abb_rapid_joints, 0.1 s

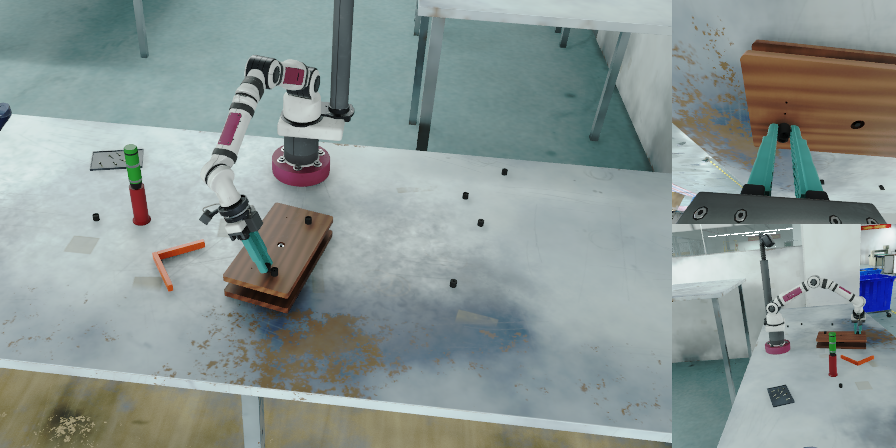R joints 13 56 68 11 71 -125, 526 -8 88, 10 43 -90, -97 23 0, 16. Camera 1758 244 1191, -79 -6 -62, -11 99 4
MoveAbsJ [12.7,55.6,67.6,10.9,71.2,-124.8], vmax, fine, tool0;
g_MoveTo 16.4;

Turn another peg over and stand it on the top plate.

MoveAbsJ [12.7,56.1,68.0,11.5,70.2,-124.9], vmax, fine, tool0;
g_MoveTo 10.5;
